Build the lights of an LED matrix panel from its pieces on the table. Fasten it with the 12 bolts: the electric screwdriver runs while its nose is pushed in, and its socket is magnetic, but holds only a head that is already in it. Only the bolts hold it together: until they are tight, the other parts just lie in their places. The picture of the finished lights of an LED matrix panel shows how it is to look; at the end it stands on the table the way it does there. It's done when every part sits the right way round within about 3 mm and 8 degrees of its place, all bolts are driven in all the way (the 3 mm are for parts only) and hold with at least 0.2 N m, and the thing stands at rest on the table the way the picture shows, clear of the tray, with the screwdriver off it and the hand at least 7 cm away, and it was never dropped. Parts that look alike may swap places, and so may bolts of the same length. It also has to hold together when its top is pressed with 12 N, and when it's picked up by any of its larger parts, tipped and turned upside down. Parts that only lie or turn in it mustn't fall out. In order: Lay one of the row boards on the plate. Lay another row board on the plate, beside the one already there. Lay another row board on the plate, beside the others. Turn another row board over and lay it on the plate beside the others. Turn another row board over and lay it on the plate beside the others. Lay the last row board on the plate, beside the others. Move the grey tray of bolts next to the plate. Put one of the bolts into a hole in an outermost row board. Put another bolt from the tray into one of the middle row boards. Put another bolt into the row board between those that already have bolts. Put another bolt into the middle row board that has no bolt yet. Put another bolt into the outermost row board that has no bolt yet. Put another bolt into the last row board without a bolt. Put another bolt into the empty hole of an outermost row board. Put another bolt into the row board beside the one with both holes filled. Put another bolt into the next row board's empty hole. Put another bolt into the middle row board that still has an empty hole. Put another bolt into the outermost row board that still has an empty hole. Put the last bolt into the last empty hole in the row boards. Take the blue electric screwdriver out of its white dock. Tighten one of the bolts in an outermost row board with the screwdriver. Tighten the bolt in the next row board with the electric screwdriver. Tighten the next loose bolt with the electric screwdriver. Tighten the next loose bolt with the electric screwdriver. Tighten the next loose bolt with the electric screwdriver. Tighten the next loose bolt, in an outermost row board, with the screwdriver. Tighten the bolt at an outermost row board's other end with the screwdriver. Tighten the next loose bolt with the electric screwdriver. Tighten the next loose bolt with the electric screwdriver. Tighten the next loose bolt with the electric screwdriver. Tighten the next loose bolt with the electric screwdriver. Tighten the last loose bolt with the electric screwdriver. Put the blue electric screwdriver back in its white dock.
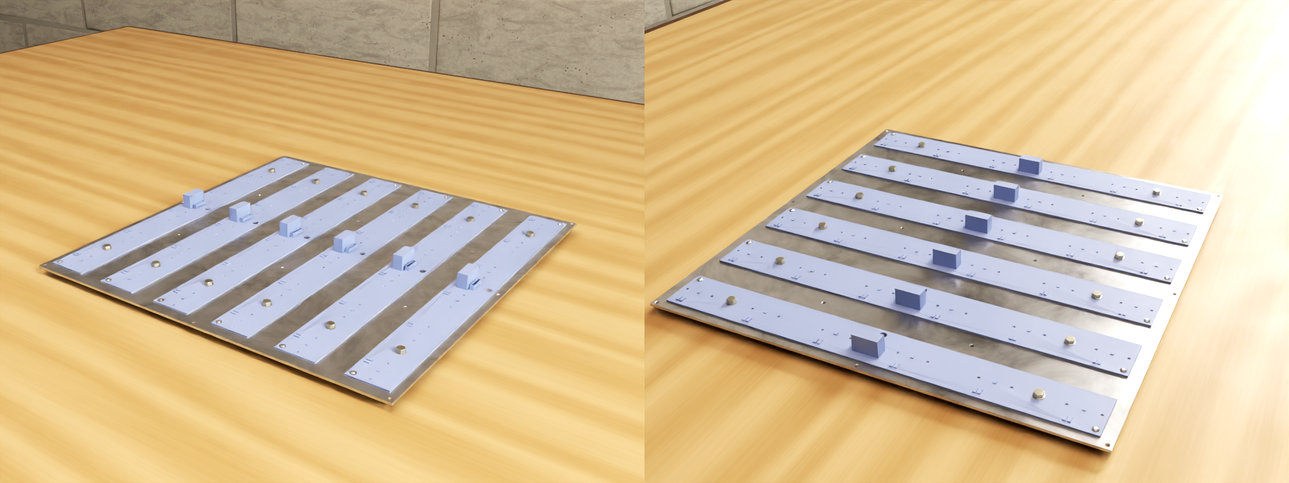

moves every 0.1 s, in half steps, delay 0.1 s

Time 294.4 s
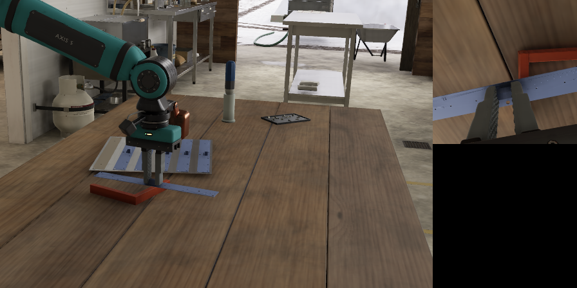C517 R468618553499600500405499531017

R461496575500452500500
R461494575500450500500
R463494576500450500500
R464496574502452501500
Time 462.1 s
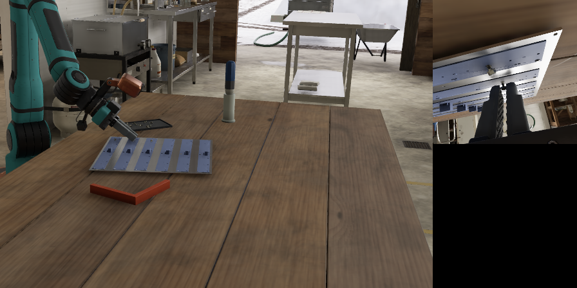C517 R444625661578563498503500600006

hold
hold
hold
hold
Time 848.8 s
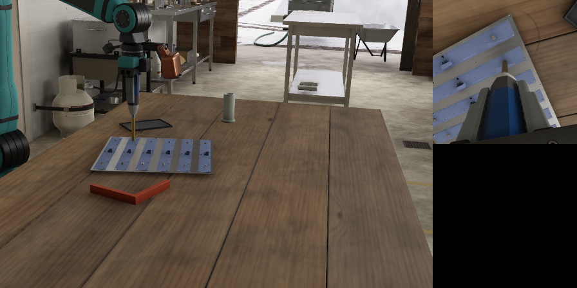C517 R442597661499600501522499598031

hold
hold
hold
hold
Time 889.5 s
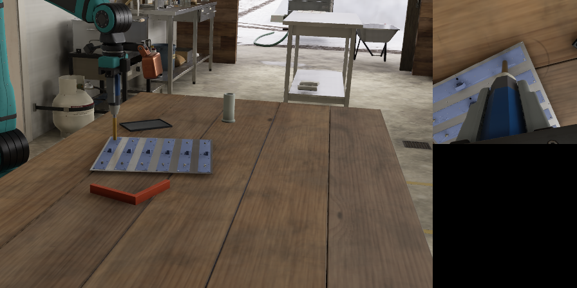C517 R428598661499600500522500598031

hold
hold
hold
R497506501
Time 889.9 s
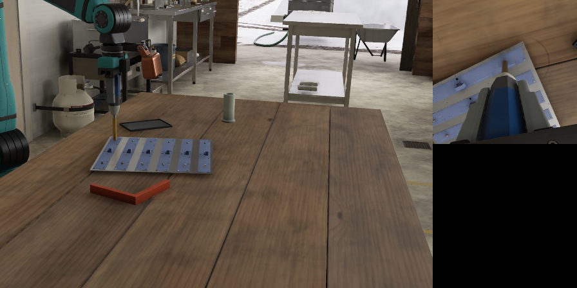C517 R428598662500600500522500598031

hold
hold
R499506502
R500508500
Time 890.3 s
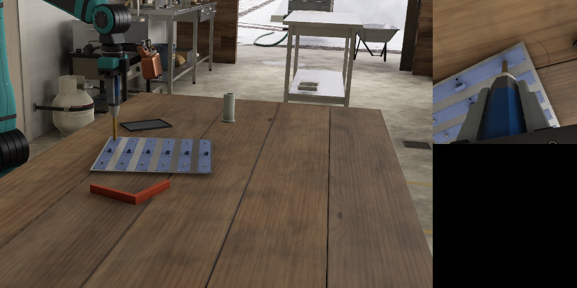C517 R428598662500600500522500598031

hold
hold
R500508500
R500510500
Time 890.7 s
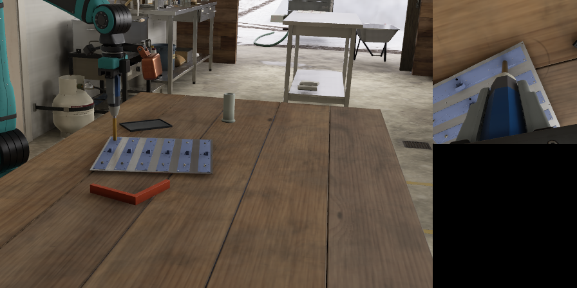C517 R428598661500600500522500598031

hold
hold
hold
hold
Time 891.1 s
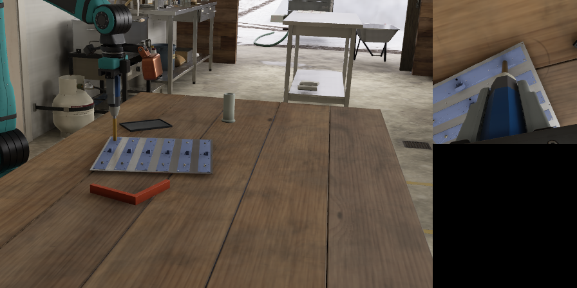C517 R428598661499600500522500598031

hold
hold
hold
hold
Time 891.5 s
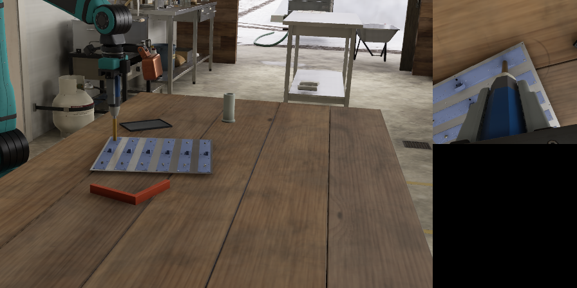C517 R428599661499600500522500598031

hold
hold
hold
hold
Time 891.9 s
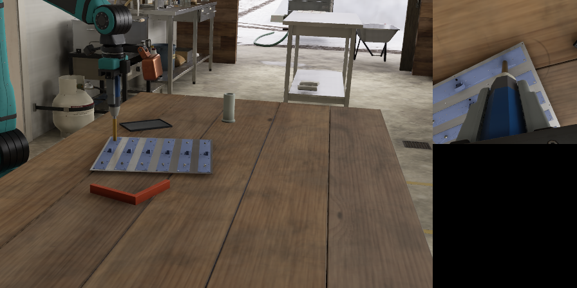C517 R428599661499600500522500598031

hold
hold
hold
hold
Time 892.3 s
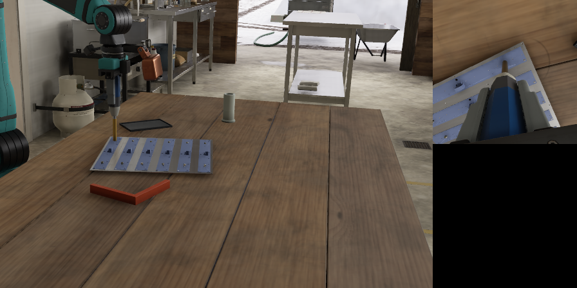C517 R428599661499600500521500598031

hold
hold
hold
hold
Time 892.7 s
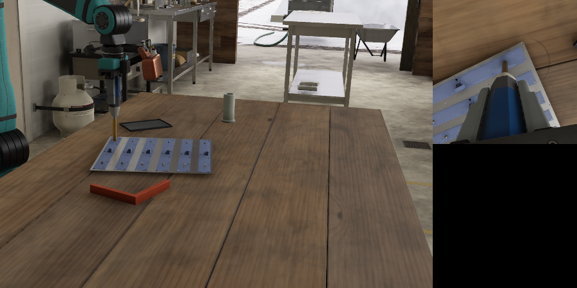C517 R428599661499600500522500598031

hold
hold
hold
hold
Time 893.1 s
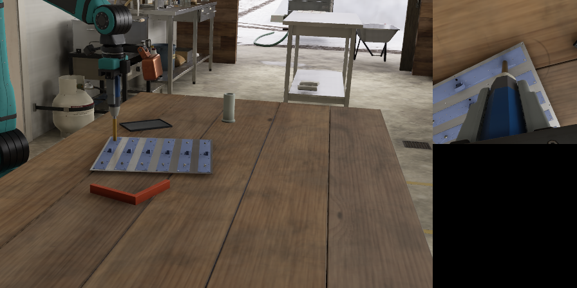C517 R428599661499600500522500598031

hold
hold
hold
hold
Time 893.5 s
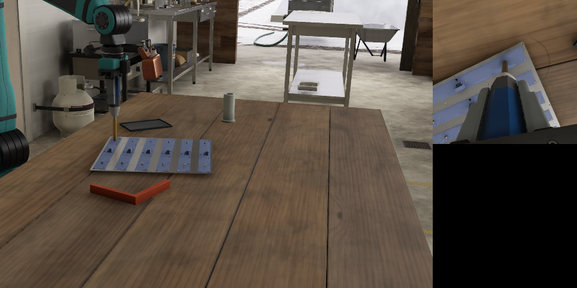C517 R428599661499600500522500598031

hold
hold
hold
hold
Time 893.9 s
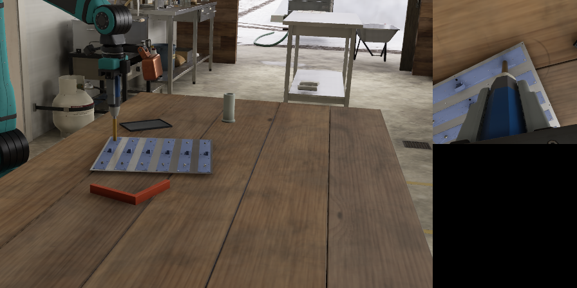C517 R428599661499600500522500598031

hold
hold
hold
hold
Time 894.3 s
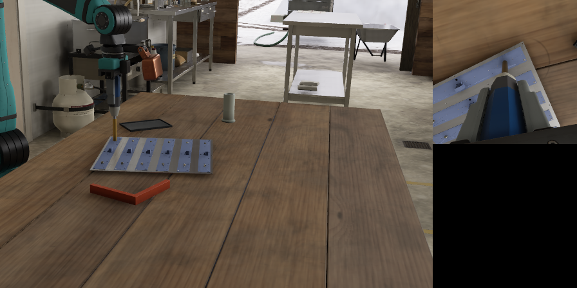C517 R428599661499600500522500598031

hold
hold
hold
hold
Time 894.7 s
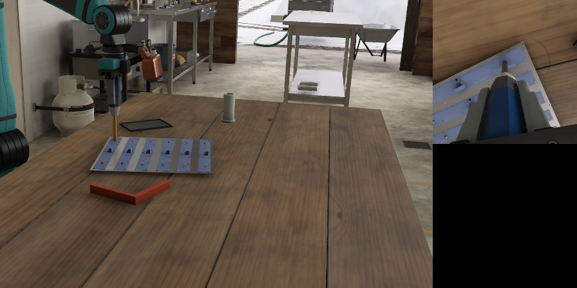C517 R428599661499600500522500598031

hold
hold
hold
hold
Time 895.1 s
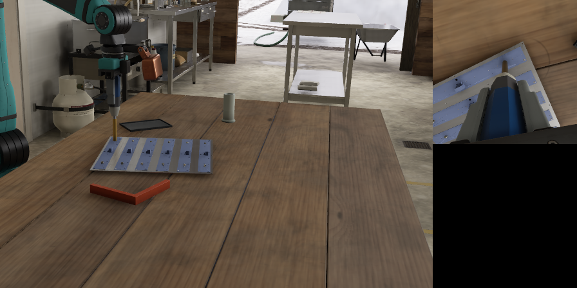C517 R428599661499600500522500598031

hold
hold
hold
hold
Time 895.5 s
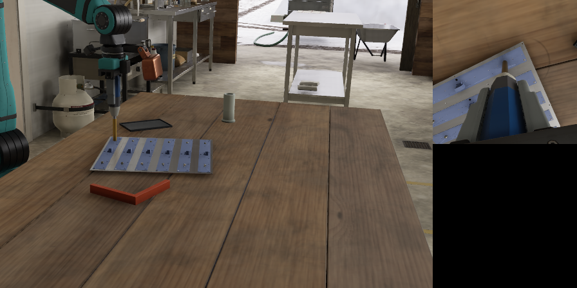C517 R428599661499600500522500598031

hold
hold
hold
hold
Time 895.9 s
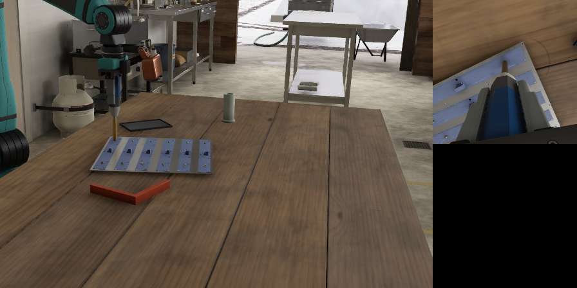C517 R428599661499600500522500598031

hold
hold
hold
hold
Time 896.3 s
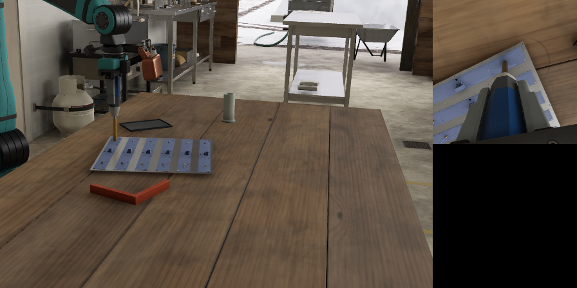C517 R428599661499600500522500598031

hold
hold
hold
hold
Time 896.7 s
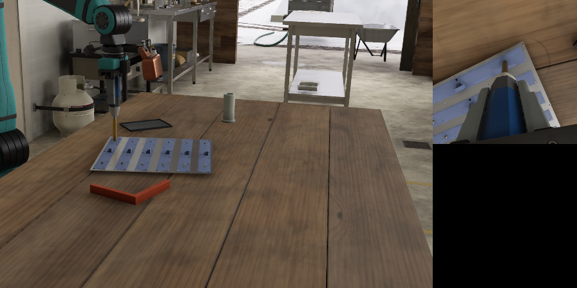C517 R428599661499600500522500598031

hold
hold
hold
hold
